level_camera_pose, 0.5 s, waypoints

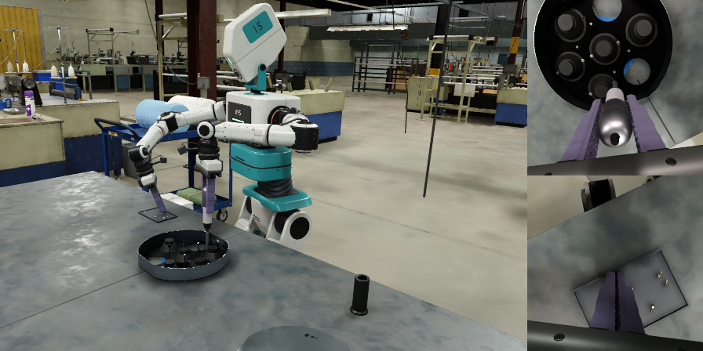R -412 630 1702, 33 94 7, 21 0 -98, 2. L -170 479 1318, -2 100 -2, -42 1 91, 36. Base. Camera 1409, 1 27 96, 100 -3 0
R397658675533594507521500402002 L457620580498600498458501591036 B500500500

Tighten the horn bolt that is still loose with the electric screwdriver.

R397658676533594507521500402005 L457620579499600499458500591000
